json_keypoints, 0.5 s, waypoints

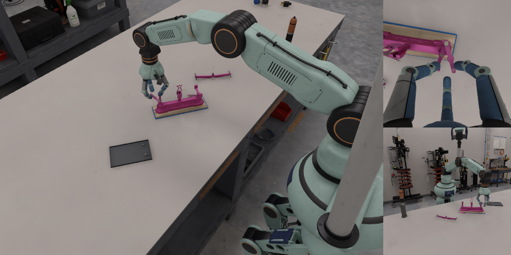R 661 23 87, 0 0 -100, 84 54 0, 32, tips 0 -24 147, 21 12 147, -20 12 146. Base. Camera -14 649 836, 42 -54 -73, -79 -61 -1
{"arm": {"points": [660.7, 23.3, 207.2, 639.0, 9.1, 87.2, 682.9, 37.6, 87.3], "thumb": [0.0, -24.4, 146.7], "index": [21.4, 12.0, 146.9], "middle": [-20.4, 11.9, 146.4]}, "base": [0.0, 0.0, 0.000]}

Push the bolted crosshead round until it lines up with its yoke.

{"arm": {"points": [660.7, 22.6, 206.8, 640.1, 9.2, 86.8, 681.7, 36.2, 86.9], "thumb": [0.0, -23.4, 146.7], "index": [18.1, 9.3, 145.8], "middle": [-21.1, 12.3, 146.3]}}
